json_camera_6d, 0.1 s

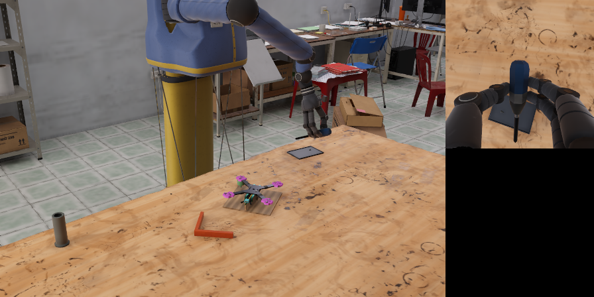R 436 -75 2174, 30 95 12, -71 30 -63, 28, tips 0 -28 177, 15 22 178, -15 22 178. Base. Camera 893, 0 -93 -38
{"arm": {"position": [0.436, -0.075, 2.174], "rotation": [0.637, -0.103, -0.764, -0.711, 0.303, -0.634], "gripper": 0.028, "thumb": [0.000, -0.028, 0.177], "index": [0.015, 0.022, 0.178], "middle": [-0.015, 0.022, 0.178]}, "base": [0.000, 0.000, 0.000]}

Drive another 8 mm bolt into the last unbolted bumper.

{"arm": {"position": [0.425, -0.074, 2.151], "rotation": [0.380, -0.034, -0.924, -0.907, 0.182, -0.380], "gripper": 0.013, "thumb": [0.000, -0.005, 0.168], "index": [0.015, 0.004, 0.172], "middle": [-0.015, 0.003, 0.170]}, "base": [0.000, 0.000, 0.000]}
